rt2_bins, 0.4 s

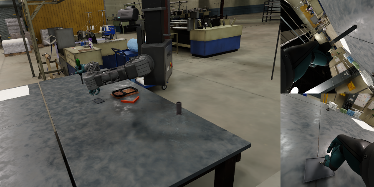R 672 -204 58, -10 25 -96, 91 42 2, 2, tips 17 35 107, 18 60 108, 6 43 74, -10 40 66. L 726 -5 356, 87 48 -8, -48 88 3, 0, tips 35 -64 103, 20 -38 67, 5 -37 67, -9 -34 61. Base. Camera -350 1439 772, 30 -88 -36, -95 -29 -8

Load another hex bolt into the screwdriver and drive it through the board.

0 125 119 119 138 135 81 250 128 128 128 128 128 128 128 128 128 128 128 128 128 128 128 128 128 128 255 128 128 128 128 128 128 128 128 128 128 128 128 128 128 128
